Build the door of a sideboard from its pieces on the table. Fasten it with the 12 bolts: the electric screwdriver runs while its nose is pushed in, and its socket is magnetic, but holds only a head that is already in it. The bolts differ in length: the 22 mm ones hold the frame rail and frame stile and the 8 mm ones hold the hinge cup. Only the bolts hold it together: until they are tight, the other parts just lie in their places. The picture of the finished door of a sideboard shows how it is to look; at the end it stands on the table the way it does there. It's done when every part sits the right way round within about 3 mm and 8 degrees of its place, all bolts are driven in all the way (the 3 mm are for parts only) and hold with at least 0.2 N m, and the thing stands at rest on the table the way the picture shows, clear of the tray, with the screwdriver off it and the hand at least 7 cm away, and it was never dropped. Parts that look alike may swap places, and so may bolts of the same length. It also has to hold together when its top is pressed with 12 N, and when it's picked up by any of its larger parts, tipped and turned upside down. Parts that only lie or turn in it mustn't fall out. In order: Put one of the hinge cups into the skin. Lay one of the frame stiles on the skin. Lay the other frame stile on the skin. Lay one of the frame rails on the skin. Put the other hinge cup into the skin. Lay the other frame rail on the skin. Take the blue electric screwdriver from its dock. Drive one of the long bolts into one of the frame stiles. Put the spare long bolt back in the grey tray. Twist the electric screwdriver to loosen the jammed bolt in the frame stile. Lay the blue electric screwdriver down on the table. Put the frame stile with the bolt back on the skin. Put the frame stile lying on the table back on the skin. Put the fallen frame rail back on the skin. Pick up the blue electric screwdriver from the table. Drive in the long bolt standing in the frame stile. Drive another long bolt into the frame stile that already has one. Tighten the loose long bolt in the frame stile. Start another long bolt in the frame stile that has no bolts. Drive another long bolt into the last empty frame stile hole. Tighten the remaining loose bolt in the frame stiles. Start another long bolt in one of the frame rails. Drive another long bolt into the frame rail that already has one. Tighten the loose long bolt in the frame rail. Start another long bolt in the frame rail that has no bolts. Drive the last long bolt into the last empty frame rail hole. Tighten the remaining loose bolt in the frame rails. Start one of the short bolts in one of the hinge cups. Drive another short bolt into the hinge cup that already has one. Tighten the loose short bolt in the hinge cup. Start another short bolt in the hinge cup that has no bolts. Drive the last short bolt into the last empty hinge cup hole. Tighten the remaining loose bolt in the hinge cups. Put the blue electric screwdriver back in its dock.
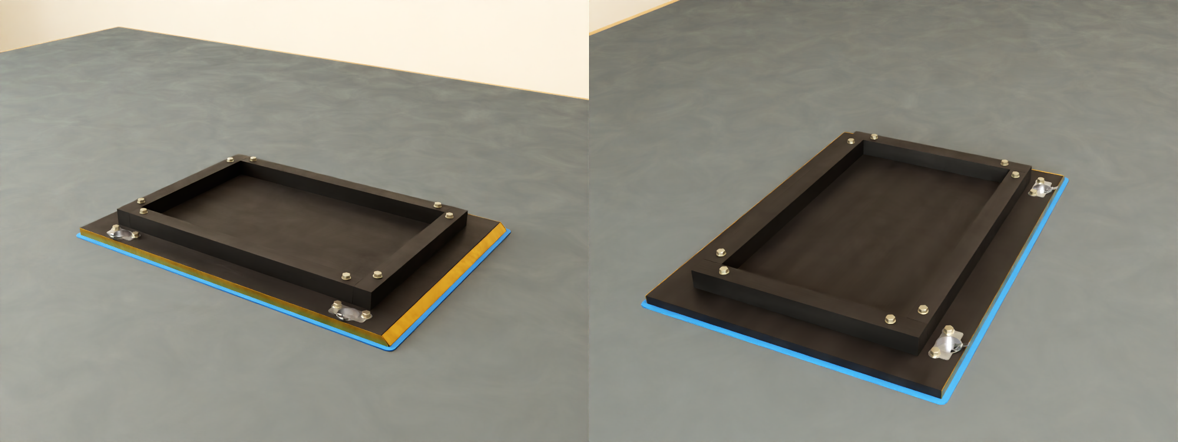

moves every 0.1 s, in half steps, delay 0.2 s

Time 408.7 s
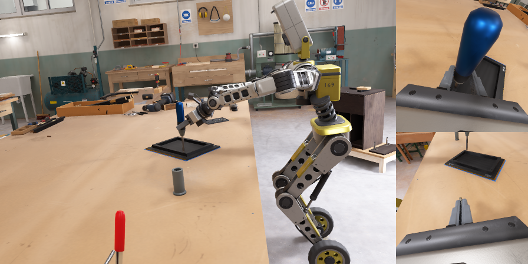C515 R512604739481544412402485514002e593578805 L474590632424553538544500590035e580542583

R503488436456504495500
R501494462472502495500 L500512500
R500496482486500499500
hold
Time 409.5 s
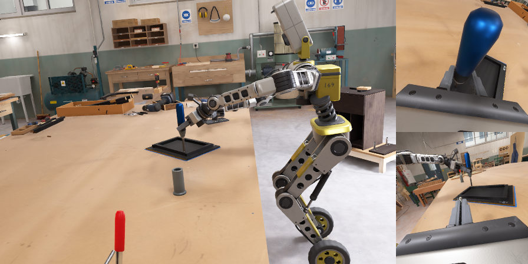C515 R513600719478500403403500522002e594594794 L475591631425554537544500590035e580542584

hold
hold
hold
L501508502
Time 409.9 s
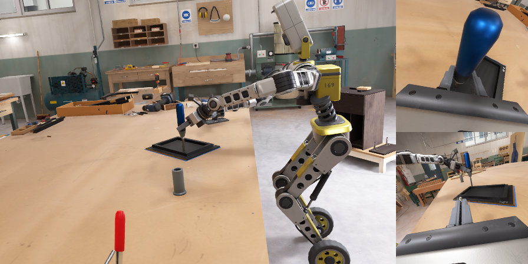C515 R513600719478500403403500522002e594594794 L474591631424554537543498590035e580542583

hold
hold
hold
hold
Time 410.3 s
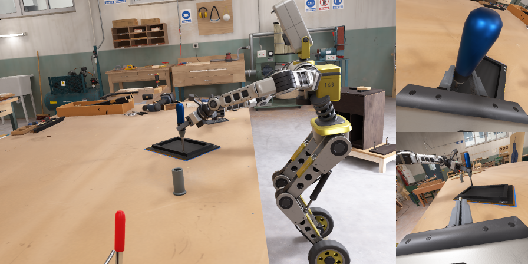C515 R513600719478500403403500522002e594594794 L474591631423551538543499590035e580542583

hold
hold
hold
hold
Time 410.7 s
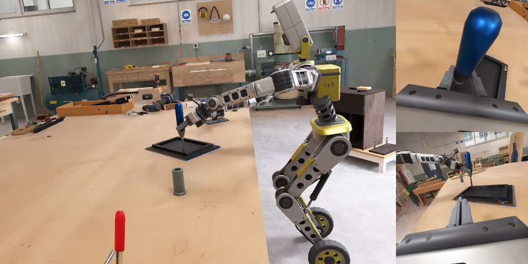C515 R513600719478500403403500522002e594594794 L474591632423553537544502590035e579542584

L500510497
hold
hold
hold
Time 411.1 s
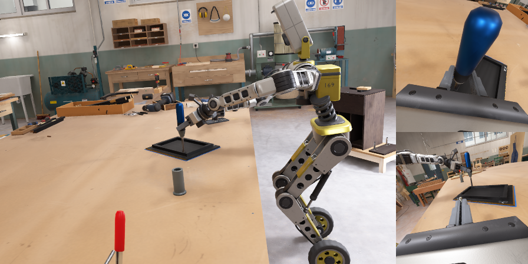C515 R513600719478500403403500522002e594594794 L474591632423551537545502589035e580542584

hold
hold
hold
hold
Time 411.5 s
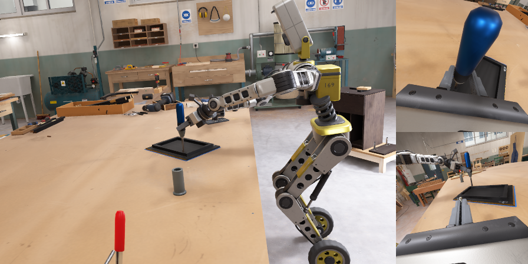C515 R513600719478500403403500522002e594594794 L474591632423551538545501589035e580542583

hold
hold
hold
hold
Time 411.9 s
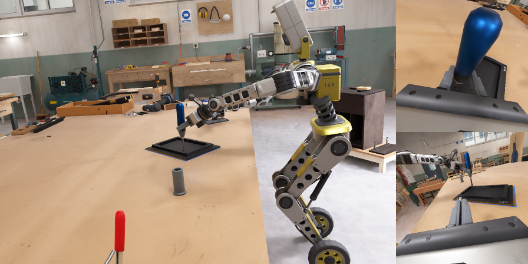C515 R513600719478500403403500522002e594594794 L474591632423551538544501590035e580542583

hold
hold
hold
hold
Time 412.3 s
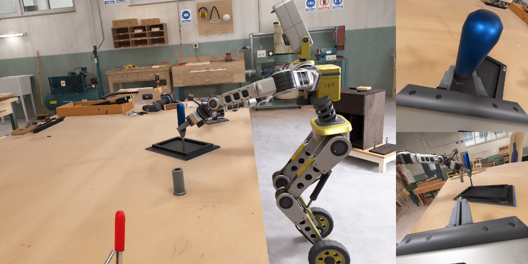C515 R513600719478500403403500522002e594594794 L475591631424554537543498590035e580542583

L504508502500502500500
L505510496
hold
L505508496503498495500
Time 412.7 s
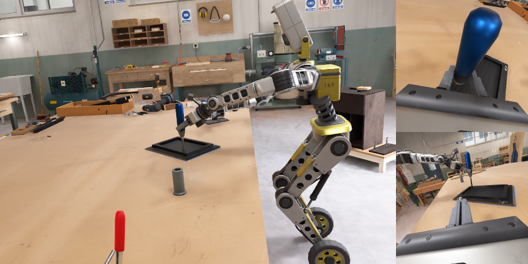C515 R513600719478500403403500522002e594594794 L474591632423553537545503589035e579542584

hold
hold
L503510497
hold
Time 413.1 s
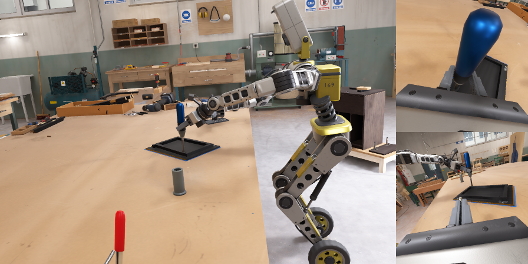C515 R513600719478500403403500522002e594594794 L474591632423552537545503589035e579542584

hold
hold
hold
hold
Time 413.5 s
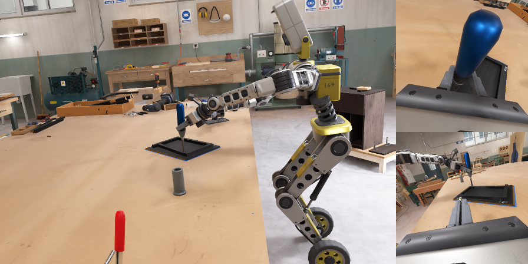C515 R513600719478500403403500522002e594594794 L474591632423552537545502589034e580542584

hold
hold
hold
hold
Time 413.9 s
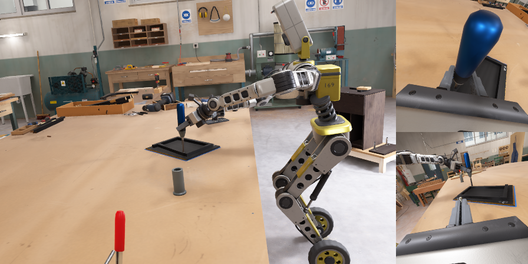C515 R513600719478500403403500522002e594594794 L474591632423552538545502589035e580542583

hold
hold
hold
hold
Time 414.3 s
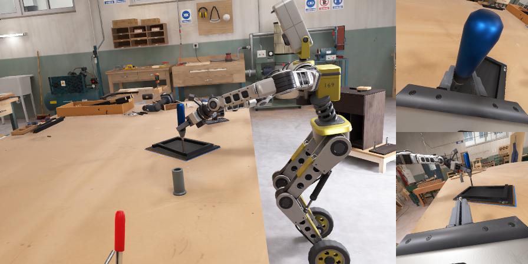C515 R513600719478500403403500522002e594594794 L474591632423551538545501589034e580542583

hold
hold
hold
hold
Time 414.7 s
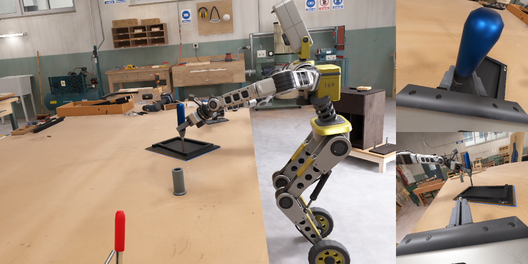C515 R513600719478500403403500522002e594594794 L474591632423552538545501589034e580542583

hold
hold
L500508500
hold
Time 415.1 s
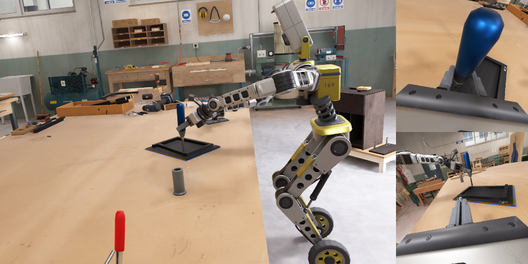C515 R513600719478500403403500522002e594594794 L474591632423552537544501590035e580542584

hold
hold
hold
hold
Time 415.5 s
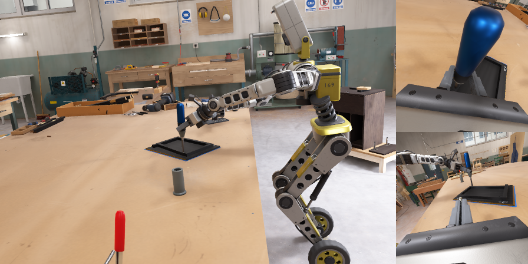C515 R513600719478500403403500522002e594594794 L474591632423551538545501589034e580543583

hold
hold
hold
L502506499
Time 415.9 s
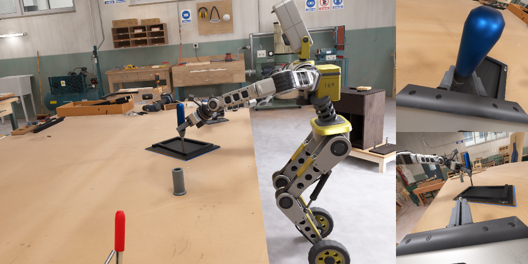C515 R513600719478500403403500522002e594594794 L474591632423552537544501590034e580542584

L500502500
L501494502
L501488502
L501474504
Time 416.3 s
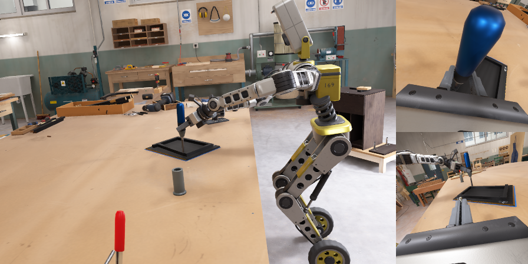C515 R513600719478500403403500522002e594594794 L474591631423552537544501590034e580542584

L501452507
L506438519
L517436538504500499500
L531446566508504501500
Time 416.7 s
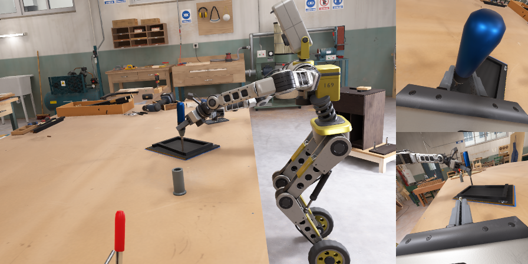C515 R513600719478500403403500522002e594594794 L474589631424554536544502590035e580541583

L535452586510504505500
L540458598e492480509
L542462601510504502500
L541464599510506505500
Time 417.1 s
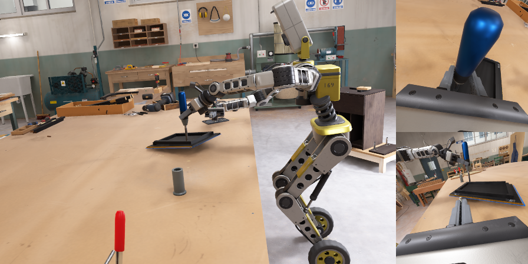C515 R513600719478500403403500522002e594594794 L478580640425556536545503589035e580537584

L543472598e480490520
L543476598508506503500
L543470598
L540470595505502503500e469484537
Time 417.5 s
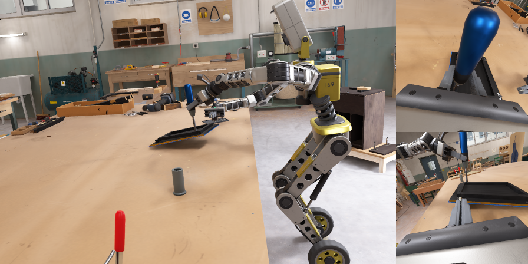C515 R513600719478500403403500522002e594594794 L486575661426556538547502588034e575533589

L543468598505504503500
L543468598504504502500
L545472601506504500500e465476560
L550476610510506499464
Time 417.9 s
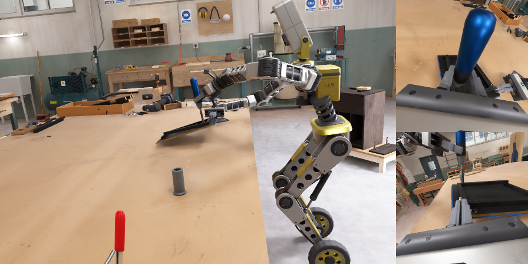C515 R513600719477500403403500523002e594594794 L496569684426554541550501587035e569529597

L548478604510504499500e468480567
L540474595508502501500
L536466590508502501500
L528472579510502499500e484484558
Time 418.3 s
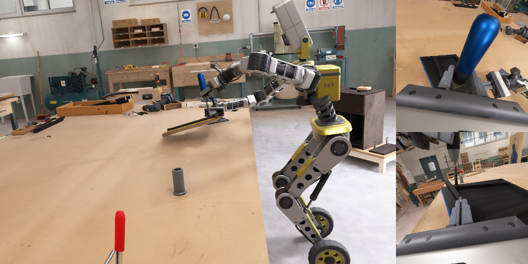C515 R512599719477499403403500523002e594594794 L505565705428554543553503585037e561524611

L524480561
L513484536
L507488520
L499490508
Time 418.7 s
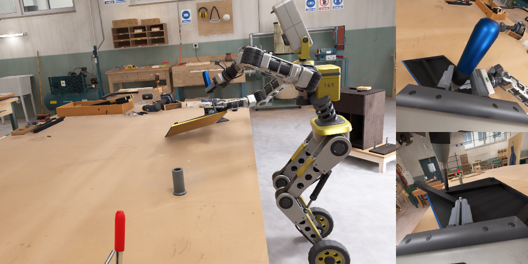C515 R512598721476498403403499524003e594594794 L511564719429555544555504583038e557520625

R506516489
hold
hold
hold
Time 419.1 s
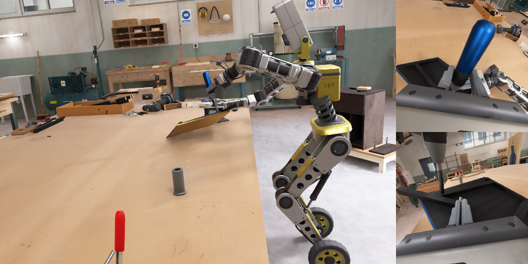C515 R512598720476498403403499524002e594594794 L513564722428553546555503583038e556521627

hold
hold
hold
L497498497
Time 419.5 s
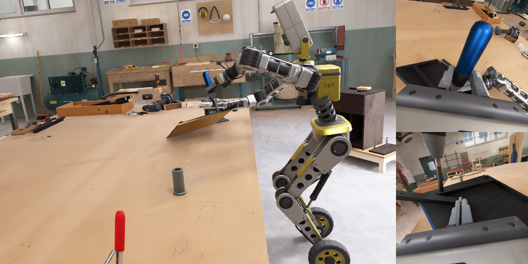C515 R512600720477500403403500523002e594594794 L513563723428551547556503583037e556521626

hold
L497496497
hold
hold
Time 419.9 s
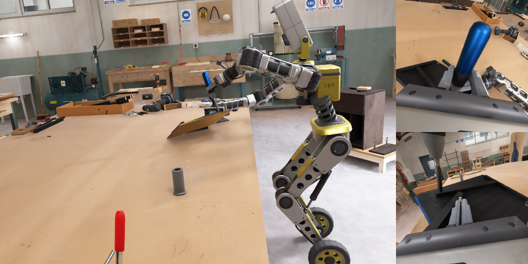C515 R512599719478501402402500522002e593593794 L513563723428551547556502583037e556522626

hold
L499500498
L499500498
hold
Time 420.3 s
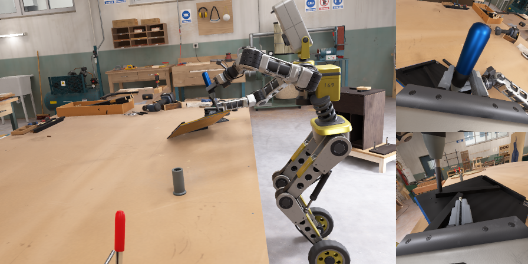C515 R512599719478501402402500522002e593593794 L513563722428551547555502583037e557521626

hold
hold
hold
L499498498505496493500
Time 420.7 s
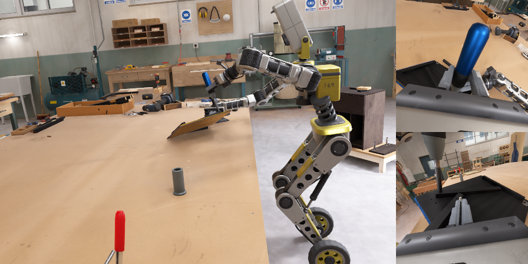C515 R513600719478501402402500522002e593593794 L513563722428551547556503583036e556521626

hold
hold
hold
hold
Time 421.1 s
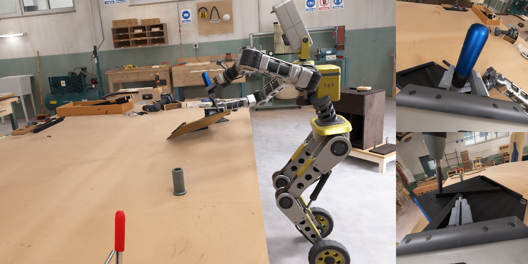C515 R513600719478501403403500522002e594594794 L512563722428550547556503583036e556522626

hold
hold
hold
hold
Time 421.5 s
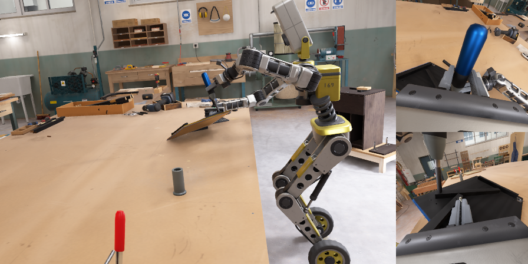C515 R513600719478501403403500522002e594594794 L512563722428550547556503583036e556522626

L500500500
L501500502
L502498499
hold
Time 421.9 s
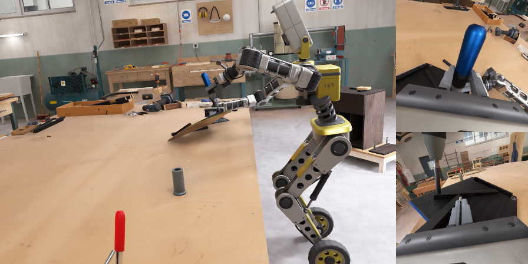C515 R513600719478500403403500522002e594594794 L512563723428551547555502583036e556522626

L502498499
hold
hold
hold
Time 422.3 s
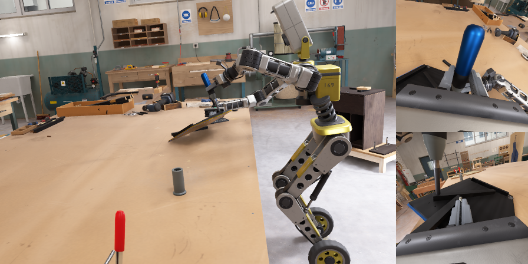C515 R513600719478500403403500522002e594594794 L512563722428550547555502583035e556522626

hold
L503498500
hold
hold
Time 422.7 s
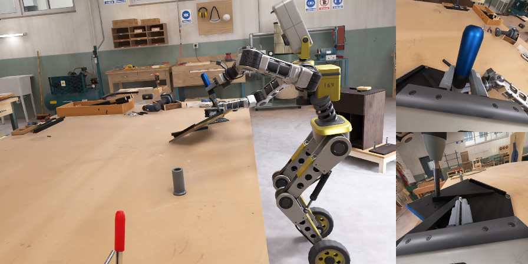C515 R513600719478500403403500522002e594594794 L512563723428551547555501583035e556522626

hold
hold
hold
hold
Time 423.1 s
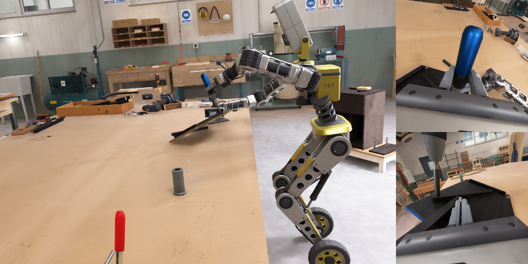C515 R513600719478500403403500522002e594594794 L512563723427550547555501584034e556522626

hold
hold
hold
hold
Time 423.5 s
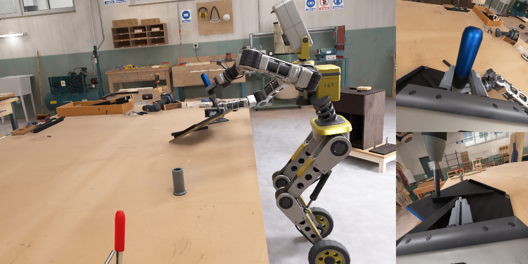C515 R513600719478500403403500522002e594594794 L512563723427550547555502584034e556522626

hold
hold
hold
hold
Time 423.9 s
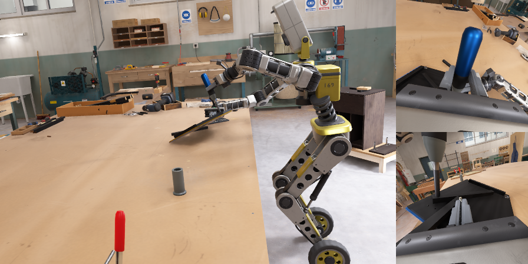C515 R513600719478500403403500522002e594594794 L513563723428551547555501583035e556522626

hold
hold
hold
hold
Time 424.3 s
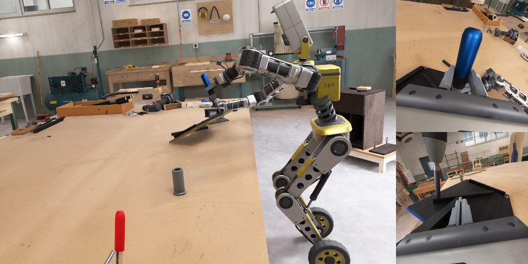C515 R513600719478500403403500522002e594594794 L512563723428551547555501583035e556522626

hold
hold
hold
hold
